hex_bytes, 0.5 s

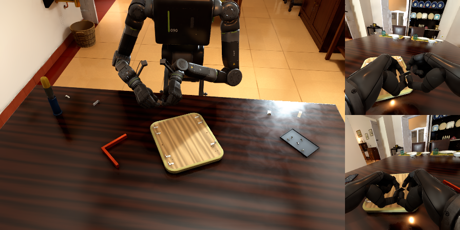R -64 812 940, 75 64 -17, 3 -29 -96, 5, tips 17 32 106, 18 61 108, 6 43 74, -10 40 66, -21 39 60. L -56 820 940, -58 68 -44, -37 26 89, 0, tips 18 -38 106, 19 -50 107, 7 -45 63, -10 -43 56, -22 -42 51. Base. Camera 943, -1 68 73, 100 1 0

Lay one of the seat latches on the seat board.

800800800800800800FFF80783F7F980D799804800800800800800800800800800800800800800800800FF7800800800800800800800800800800800800800800800800800800
